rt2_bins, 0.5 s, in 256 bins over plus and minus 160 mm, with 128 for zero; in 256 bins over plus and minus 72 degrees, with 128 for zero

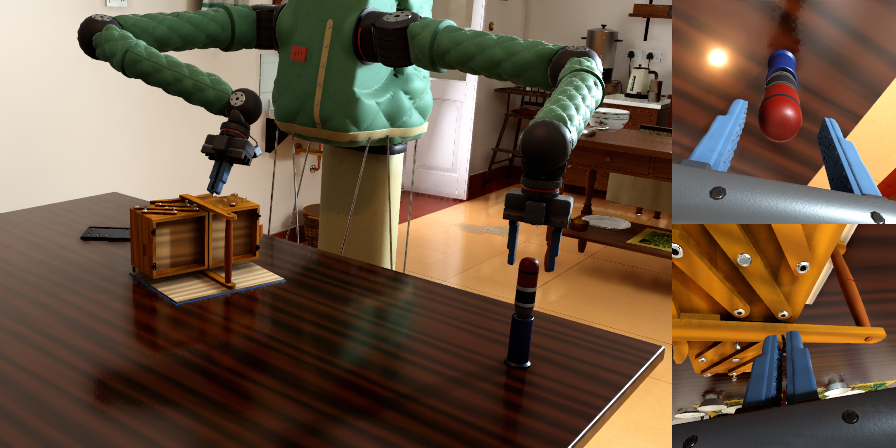R 693 174 204, 55 11 -83, -21 98 0, 6. L 651 926 201, 0 0 -100, -26 97 0, 59. Camera 1954 1450 631, -78 -57 -27, -60 80 5

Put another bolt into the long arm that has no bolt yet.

0 128 129 123 128 128 128 255 127 128 129 128 128 128 118
